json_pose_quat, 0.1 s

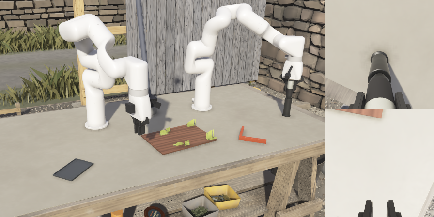R 540 -269 170, 0 0 -100, 97 25 0, 16. L 369 719 177, 0 -1 -100, -87 -49 0, 34. Camera 1772 -748 765, -84 40 -36, 43 91 1
{"right": {"position": [0.540, -0.269, 0.170], "rotation": [0.003, -0.612, -0.791, 0.000], "gripper": 0.016}, "left": {"position": [0.369, 0.719, 0.177], "rotation": [0.003, 0.864, -0.503, 0.001], "gripper": 0.034}}

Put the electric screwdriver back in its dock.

{"left": {"rotation": [0.004, 0.864, -0.503, 0.001], "gripper": 0.056}}
